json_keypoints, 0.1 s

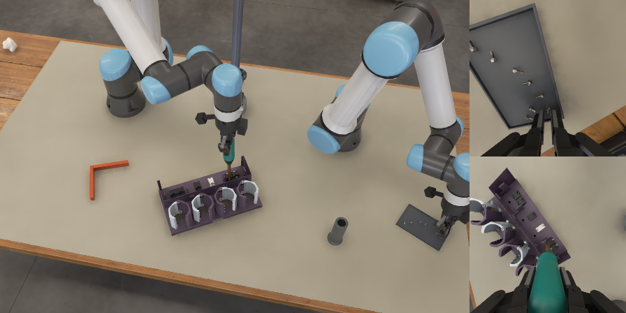R 345 52 976, -1 0 -100, -100 8 1, 36. L 392 762 790, 14 16 -98, -73 68 0, 10. Camera 1122 219 2011, -58 -11 -81, -19 98 0
{"right": {"points": [345.4, 51.7, 1095.7, 372.5, 50.0, 975.5, 316.9, 54.6, 975.8]}, "left": {"points": [374.8, 743.1, 907.7, 380.8, 772.3, 790.4, 402.8, 751.7, 790.3]}}

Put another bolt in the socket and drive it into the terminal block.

{"right": {"points": [344.9, 54.1, 1096.4, 367.3, 52.2, 976.3, 321.2, 56.0, 976.6]}, "left": {"points": [374.8, 743.1, 906.7, 380.9, 772.2, 789.4, 402.8, 751.7, 789.3]}}
